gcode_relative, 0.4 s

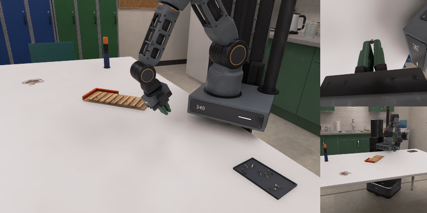R 268 -162 75, -45 26 -85, -79 34 52, 6. Base. Camera 1028 218 469, -81 -43 -41, -48 88 3

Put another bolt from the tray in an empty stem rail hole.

G91 G1 X-27.8 Y-84.6 Z-0.1 A-15.3 B-3.9 C-18.7 S0.0
